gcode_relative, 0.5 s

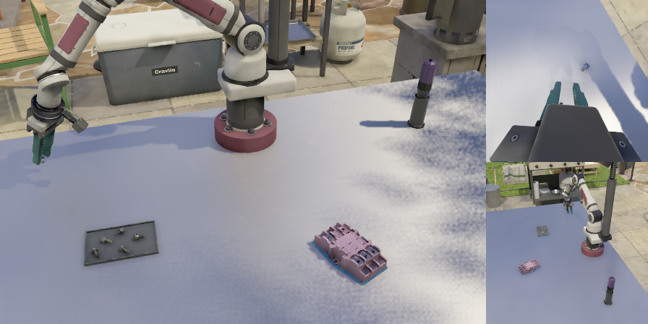R 33 -520 60, -22 -32 -92, -80 59 -1, 24. Camera 1089 -298 744, -78 21 -59, 27 96 -1

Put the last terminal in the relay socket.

G91 G1 X-53.2 Y-29.6 Z-5.4 A-1.1 B1.5 C2.5 S23.8
